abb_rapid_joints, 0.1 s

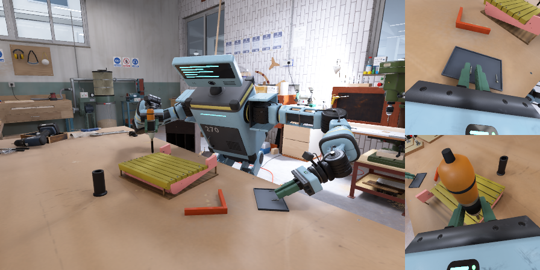R joints 95 45 -41 129 -118 72 26, 536 -110 944, 59 59 -55, 70 -71 0, 35. L joints 114 89 -97 84 -22 56 -92, 512 498 792, 50 -70 -50, -81 -58 0, 13. Torso joints 267. Base. Camera 1240 719 1153, -78 -59 -22, -60 80 0
T_ROB_R: MoveAbsJ [94.6,44.6,-41.5,128.7,-117.6,72.2,25.6], vmax, fine, tool0;
T_ROB_R: g_MoveTo 34.5;
T_ROB_L: MoveAbsJ [114.5,89.0,-97.5,83.5,-22.4,55.5,-92.3], vmax, fine, tool0;
T_ROB_L: g_MoveTo 12.9;
Set_torso [267.2];
Set_base [0.0,0.0,0.0];

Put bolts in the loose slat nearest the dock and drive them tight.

T_ROB_R: MoveAbsJ [94.8,44.5,-41.6,128.3,-117.5,72.4,25.3], vmax, fine, tool0;
T_ROB_R: g_MoveTo 0.0;
